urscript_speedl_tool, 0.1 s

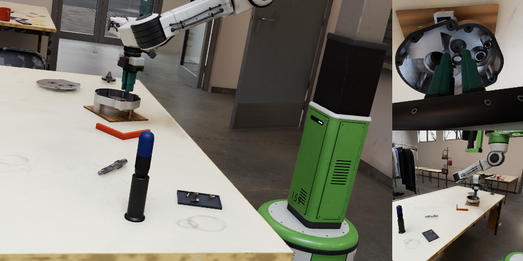R -187 443 2020, -1 100 0, 74 1 -68, 16. Base. Camera 553, 5 27 96, 99 -17 0

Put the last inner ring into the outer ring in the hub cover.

speedl(in_tool([0.000, 0.000, 0.020, 0.00, 0.00, 0.00]), a=5)
rq_move(221)
set_base([0.000, 0.000, 0.00])
